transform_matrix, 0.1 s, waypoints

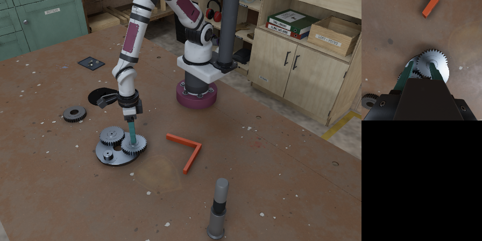R 358 60 44, 0 0 -100, 50 87 0, 43. Camera 737 746 758, -50 -57 -65, -75 66 0
matrix: -0.865 0.502 0.002 0.358 0.502 0.865 -0.002 0.060 -0.003 0.000 -1.000 0.044; gripper: 0.043

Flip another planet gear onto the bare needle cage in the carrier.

matrix: -0.865 0.501 0.001 0.358 0.501 0.865 -0.001 0.060 -0.002 -0.001 -1.000 0.045; gripper: 0.032
